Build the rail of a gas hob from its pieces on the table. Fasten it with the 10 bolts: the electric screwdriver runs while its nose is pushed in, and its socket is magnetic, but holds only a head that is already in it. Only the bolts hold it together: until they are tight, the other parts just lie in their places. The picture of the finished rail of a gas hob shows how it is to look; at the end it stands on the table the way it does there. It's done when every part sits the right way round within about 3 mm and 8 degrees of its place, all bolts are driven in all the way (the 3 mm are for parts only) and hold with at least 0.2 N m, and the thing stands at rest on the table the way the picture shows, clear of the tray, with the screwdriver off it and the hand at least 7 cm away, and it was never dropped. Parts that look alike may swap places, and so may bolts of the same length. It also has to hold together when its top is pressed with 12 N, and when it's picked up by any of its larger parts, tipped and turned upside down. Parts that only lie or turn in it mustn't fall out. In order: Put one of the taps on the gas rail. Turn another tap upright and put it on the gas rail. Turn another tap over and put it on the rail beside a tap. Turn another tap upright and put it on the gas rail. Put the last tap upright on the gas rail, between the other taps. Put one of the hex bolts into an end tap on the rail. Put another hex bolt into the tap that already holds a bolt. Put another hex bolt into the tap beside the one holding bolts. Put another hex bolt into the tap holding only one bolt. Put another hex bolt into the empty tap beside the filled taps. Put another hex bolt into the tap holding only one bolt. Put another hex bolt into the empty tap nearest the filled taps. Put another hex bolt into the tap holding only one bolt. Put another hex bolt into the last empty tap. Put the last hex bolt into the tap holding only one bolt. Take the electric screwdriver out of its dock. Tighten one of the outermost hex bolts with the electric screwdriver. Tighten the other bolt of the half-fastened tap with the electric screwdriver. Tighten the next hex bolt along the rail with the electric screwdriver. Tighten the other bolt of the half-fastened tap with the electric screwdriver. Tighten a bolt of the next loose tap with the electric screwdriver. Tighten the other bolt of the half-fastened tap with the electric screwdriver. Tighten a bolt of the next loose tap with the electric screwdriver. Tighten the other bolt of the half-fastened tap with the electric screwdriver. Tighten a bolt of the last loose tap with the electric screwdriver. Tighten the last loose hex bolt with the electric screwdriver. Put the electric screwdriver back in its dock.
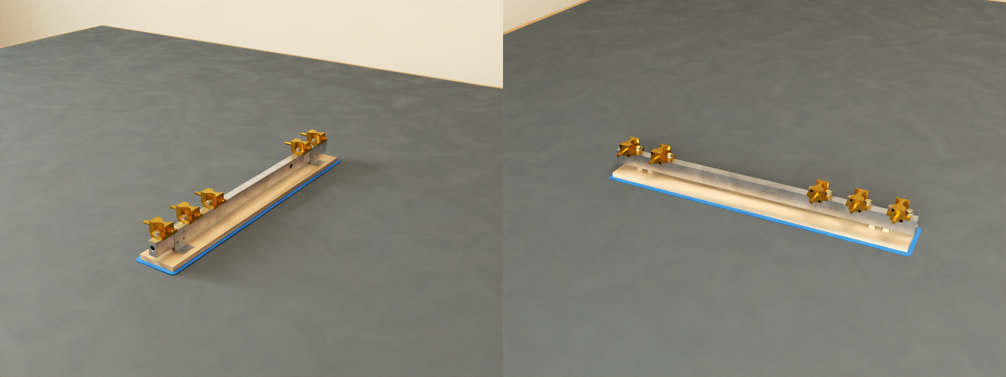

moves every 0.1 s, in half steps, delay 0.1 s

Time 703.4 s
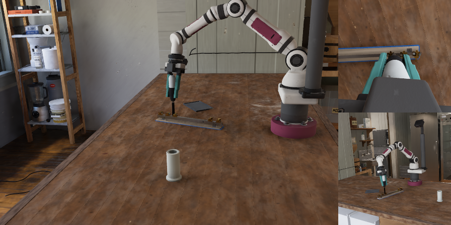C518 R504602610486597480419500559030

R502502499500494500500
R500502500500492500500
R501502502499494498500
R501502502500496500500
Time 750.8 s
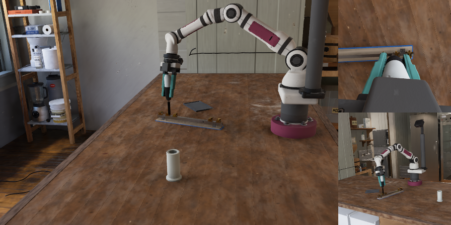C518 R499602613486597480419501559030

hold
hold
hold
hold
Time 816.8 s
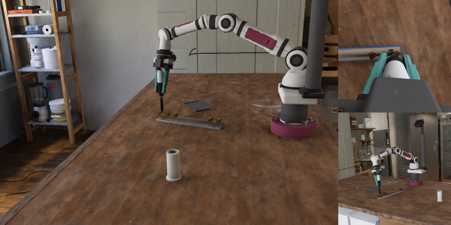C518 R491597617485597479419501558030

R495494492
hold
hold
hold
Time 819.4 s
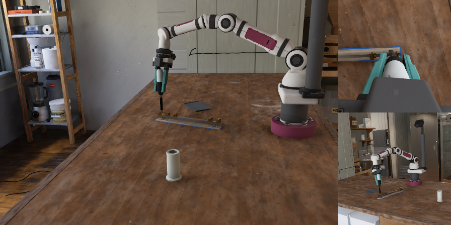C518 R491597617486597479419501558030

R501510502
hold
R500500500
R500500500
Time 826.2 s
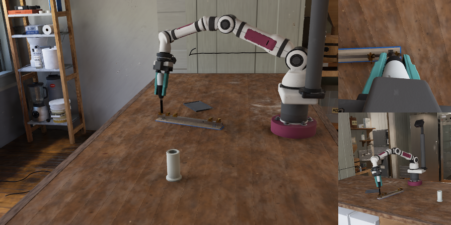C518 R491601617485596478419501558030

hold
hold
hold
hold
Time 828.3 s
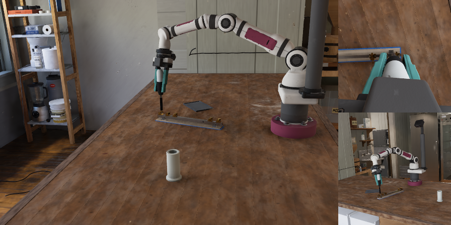C518 R491597616486597479419501558030

hold
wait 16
R501502502
R503504505
R504506507
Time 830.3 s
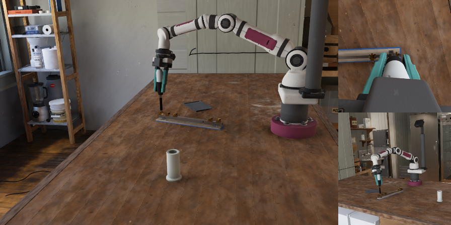C518 R490597616486597479419501558030

R503508505
R502506503
R501504502
hold
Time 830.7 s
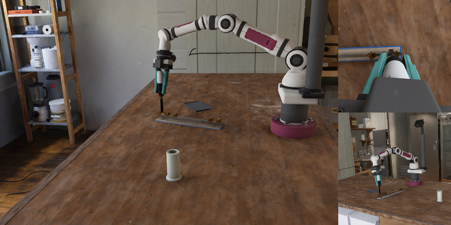C518 R491598617486597479419501558030

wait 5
R500500500
hold
R500502500
hold
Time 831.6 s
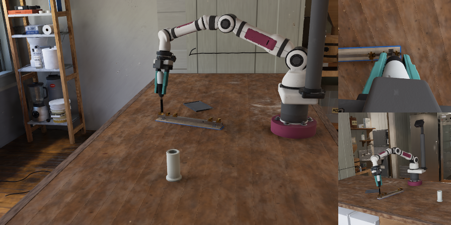C518 R491599617486597479419501558030

hold
hold
hold
hold
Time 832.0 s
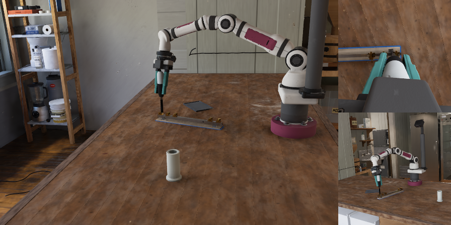C518 R491599617486597479419501558030

hold
hold
R500502500
hold
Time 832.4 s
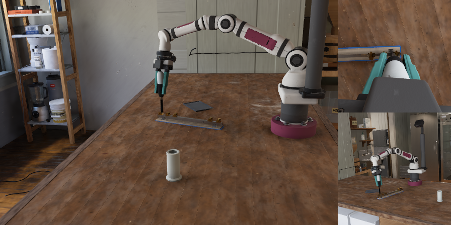C518 R491599617486597479419501558030

hold
hold
hold
hold
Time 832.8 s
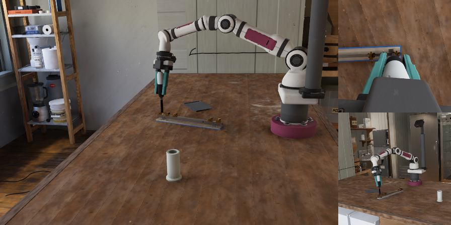C518 R491599617486597479419501558030

hold
R500500500
hold
R500502500
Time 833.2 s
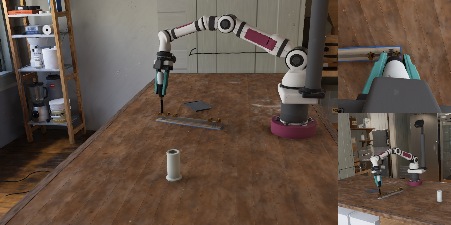C518 R491600617486597479419501558030

hold
hold
hold
hold
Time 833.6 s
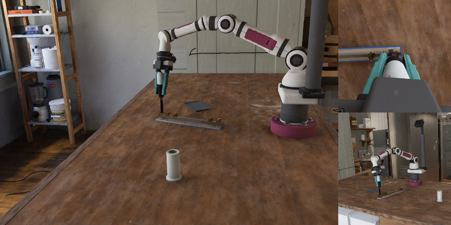C518 R491600617486597479419501558030

hold
hold
hold
hold
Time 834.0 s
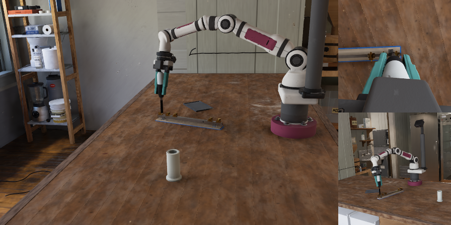C518 R491600617486597479419501558030

hold
hold
hold
R501500502
hold
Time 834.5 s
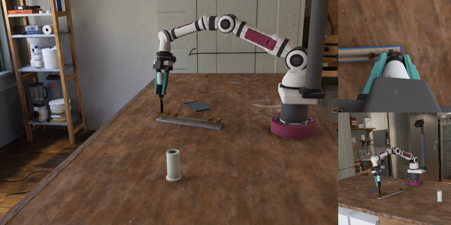C518 R491600617486597479419501558030

hold
hold
hold
R500502500
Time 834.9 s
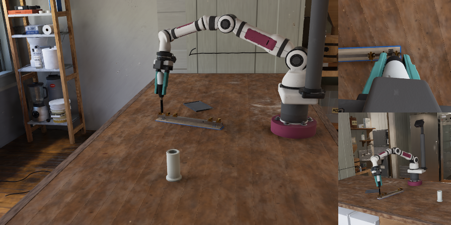C518 R491600618486597479419501558030

hold
hold
hold
hold
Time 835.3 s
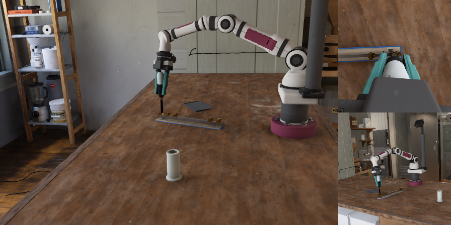C518 R491600617486597479419501558030

hold
hold
R501504502
R501506502
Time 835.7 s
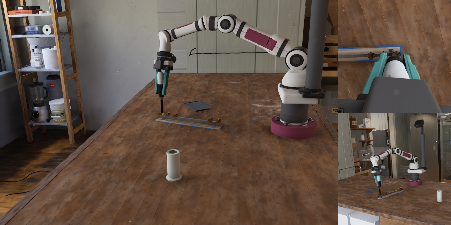C518 R491600617486597479419501558030

R501508502
R500508500
R501508502
R501510502
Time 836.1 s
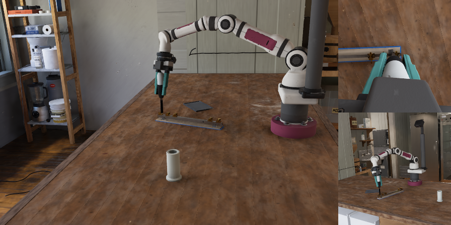C518 R491600617485597479419501558030

hold
hold
R501508502
R501510502
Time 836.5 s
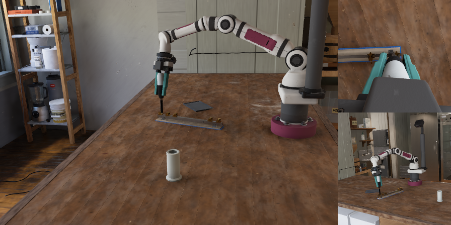C518 R491600617485597478419501558030

hold
hold
hold
R502510503
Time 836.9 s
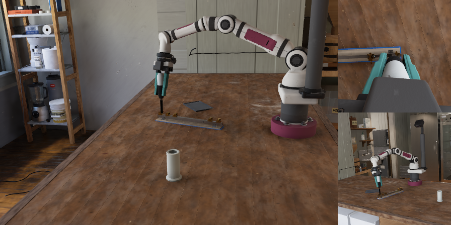C518 R491601617485596478419501558030

hold
hold
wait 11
R501508502
hold
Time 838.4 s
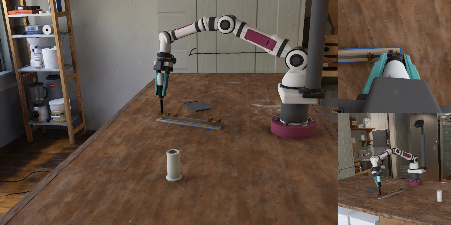C518 R491601617485596478419501558030

hold
R502510503
hold
hold
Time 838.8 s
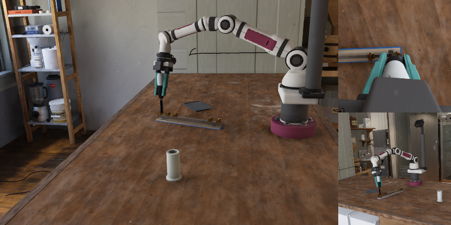C518 R491601617485596478419501558030

hold
hold
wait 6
R501508502
R501502502502500499500
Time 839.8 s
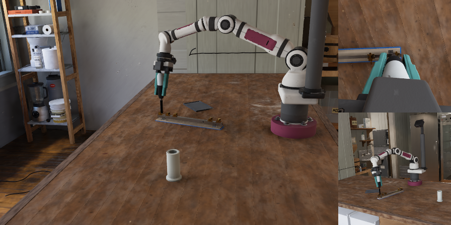C518 R491601617485596478419501558030

R500496500
R500494500
R500492500
R503486501500500500500
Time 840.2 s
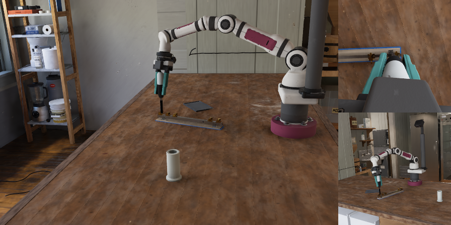C518 R491600617485597478419501558030

R503482501
R501486502
R497488499
R495492496502500499500
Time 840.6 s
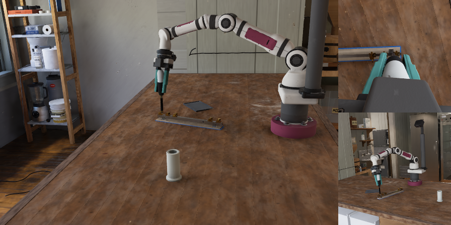C518 R491597617485596478419501558030

R494496494503500498500
hold
hold
R500498500
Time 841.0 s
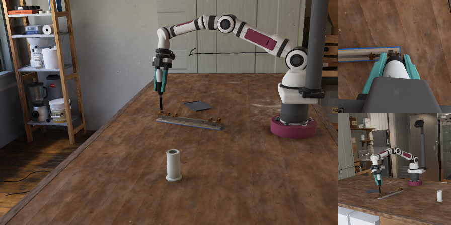C518 R490597617486597480419501559030

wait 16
R501500502
R502502503
R504506502
R504510502
R501508502
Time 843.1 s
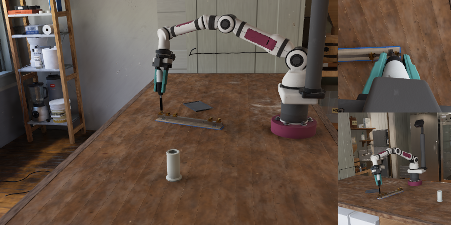C518 R491597617486597479419501558030

R501506502
hold
hold
hold
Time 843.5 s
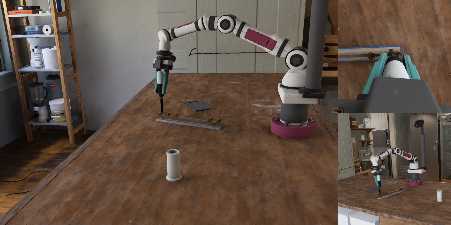C518 R491599617486597480419501559030

hold
hold
R500500500
hold
R500502500
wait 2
R500500500
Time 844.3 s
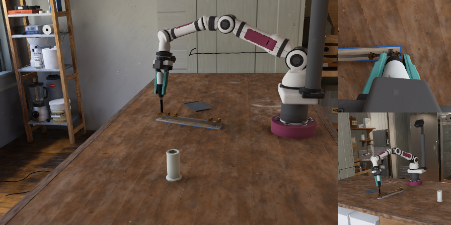C518 R491599617486597480419501559030

hold
R500500500
R500500500
R500502500
hold
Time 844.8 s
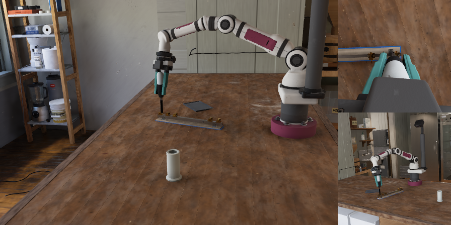C518 R491600617486597480419501559030

hold
hold
hold
hold
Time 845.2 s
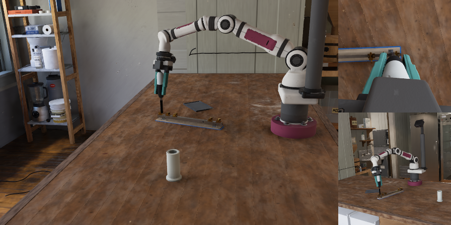C518 R491600617486597479419501559030

hold
hold
hold
R503500501
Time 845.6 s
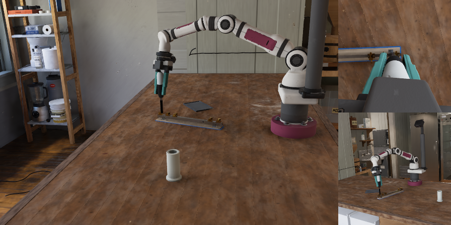C518 R491600617486597479419501559030

R504500502
hold
hold
R500502500
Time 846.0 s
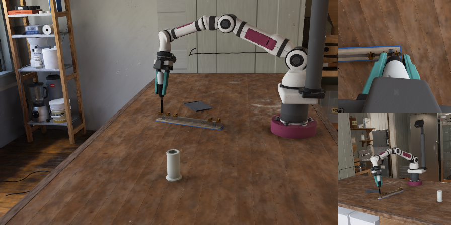C518 R491600617486597479419501558030

hold
hold
hold
hold
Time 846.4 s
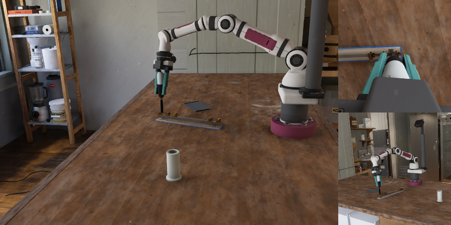C518 R491600617486597479419501559030

hold
hold
hold
hold
hold
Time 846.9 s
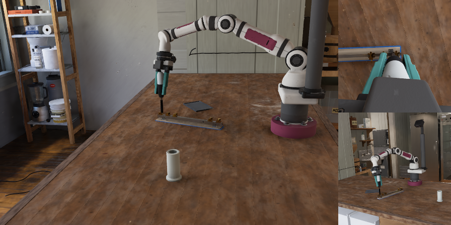C518 R491600617486597479419501559030

R500504500
R500506500
hold
R501506502
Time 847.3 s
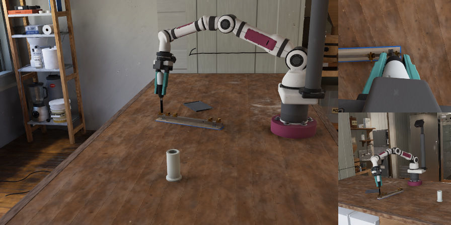C518 R491600617486597479419501558030

hold
R503506501
R503506501
hold
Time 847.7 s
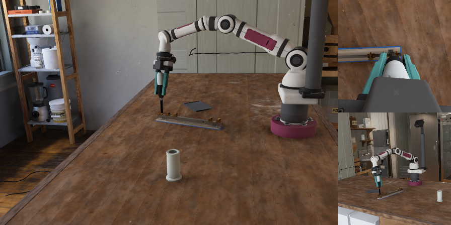C518 R491600617485597479419501559030

R501508502
hold
hold
hold
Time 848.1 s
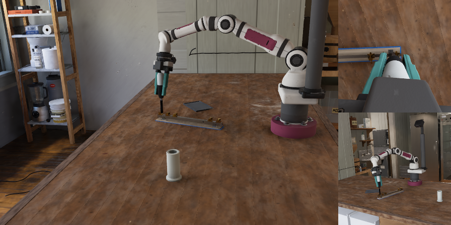C518 R491600617486597479419501559030

R501508502
hold
hold
hold
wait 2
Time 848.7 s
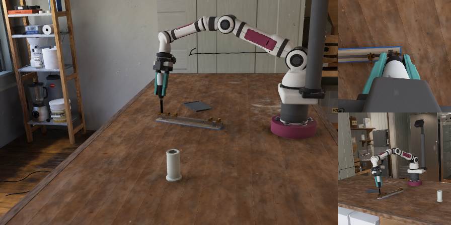C518 R491601617486597479419501559030

hold
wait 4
R501500502502500499500
R500496500
R500494500
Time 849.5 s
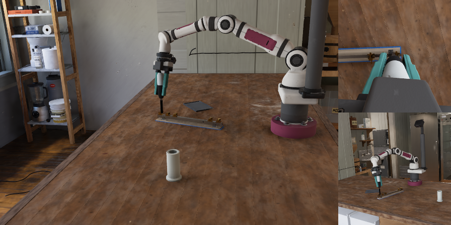C518 R491600617486597479419501558030

R500492500500500500500
R500488500
R498484501
R500484500
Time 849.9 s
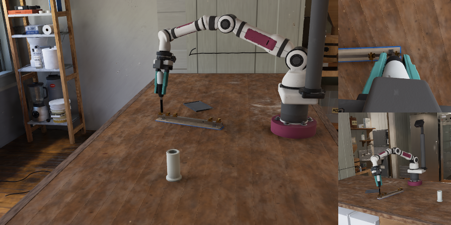C518 R491599617486597479419501559030

R501488497
R497492495502500499500
R494496494
hold
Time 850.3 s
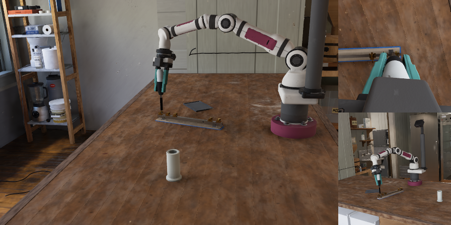C518 R491596617486597479419501559030

hold
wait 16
R501500502
R502500503
R505504504
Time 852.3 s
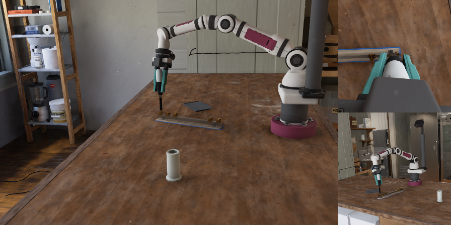C518 R490596616486597479419501559030

R505506504
R505508504
R504506502
R503504501
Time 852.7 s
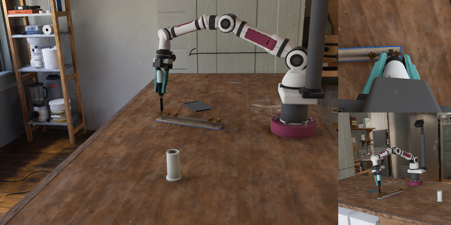C518 R491598617486597479419501559030

hold
hold
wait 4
R497500499
hold
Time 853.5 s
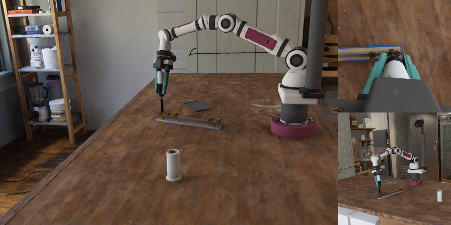C518 R491599617486597479419501559030

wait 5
R500500500
hold
R500502500
hold
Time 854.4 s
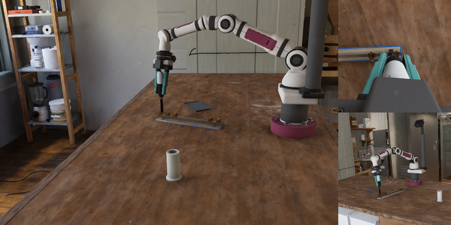C518 R491599617486597479419501559030

hold
R500500500
R500502500
hold
